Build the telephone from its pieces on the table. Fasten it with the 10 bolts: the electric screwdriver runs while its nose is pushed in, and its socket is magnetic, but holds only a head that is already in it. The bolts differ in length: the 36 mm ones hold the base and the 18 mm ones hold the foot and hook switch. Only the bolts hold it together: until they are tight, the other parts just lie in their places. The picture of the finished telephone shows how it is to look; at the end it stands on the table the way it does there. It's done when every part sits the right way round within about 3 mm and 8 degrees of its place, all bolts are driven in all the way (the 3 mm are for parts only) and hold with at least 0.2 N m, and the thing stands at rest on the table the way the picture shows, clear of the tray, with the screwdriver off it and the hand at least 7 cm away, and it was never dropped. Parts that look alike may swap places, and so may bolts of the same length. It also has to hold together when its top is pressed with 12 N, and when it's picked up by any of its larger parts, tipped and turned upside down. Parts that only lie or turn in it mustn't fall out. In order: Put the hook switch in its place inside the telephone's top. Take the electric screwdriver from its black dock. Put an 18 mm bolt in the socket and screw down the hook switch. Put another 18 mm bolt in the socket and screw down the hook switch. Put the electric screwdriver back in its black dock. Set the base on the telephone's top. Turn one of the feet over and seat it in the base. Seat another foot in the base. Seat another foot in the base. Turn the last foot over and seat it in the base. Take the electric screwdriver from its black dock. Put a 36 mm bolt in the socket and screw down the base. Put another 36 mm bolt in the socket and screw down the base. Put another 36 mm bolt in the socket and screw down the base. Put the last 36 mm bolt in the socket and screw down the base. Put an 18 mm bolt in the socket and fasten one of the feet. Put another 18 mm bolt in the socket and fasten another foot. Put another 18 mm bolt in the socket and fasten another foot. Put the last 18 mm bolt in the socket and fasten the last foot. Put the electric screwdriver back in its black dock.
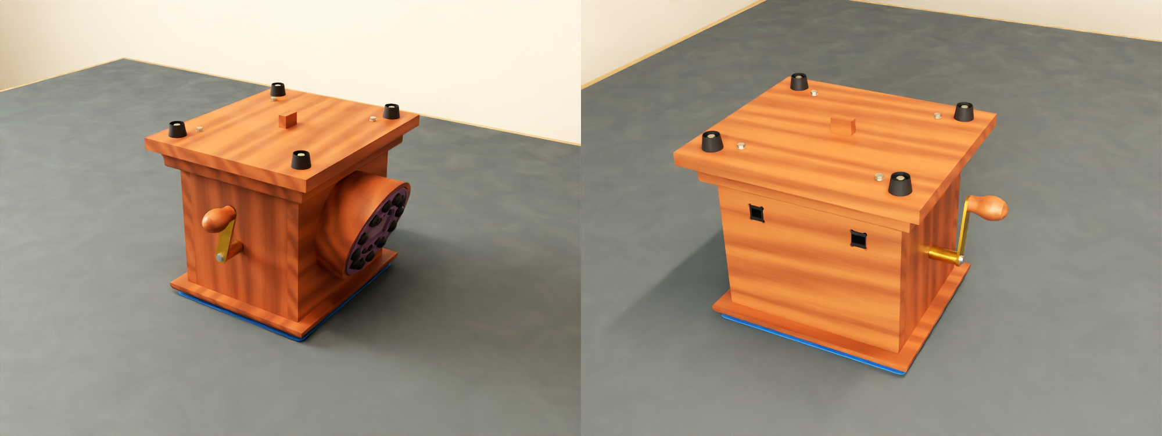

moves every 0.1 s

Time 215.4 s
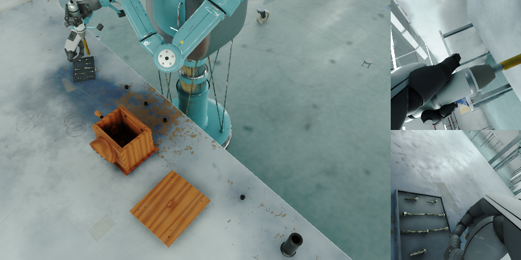C553 R366749533495600498447496415000t518541605i519554607m507544568e412696620 L397662471469538413595509470000t564404578i521470576m505471564e476683462

R510486492506490510500
R511489490506489512500
R512490489506488513500
R512490488506488514500
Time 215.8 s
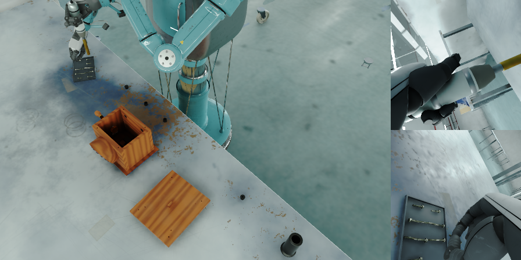C553 R370743529478597504463496407000t518541605i519554607m507544568e412696618 L397662471469538413595509470000t564404578i521470576m505471564e476683462

R512490488506488514500
R512490487505488514500
R512489487504488514500
R512488486503489514500
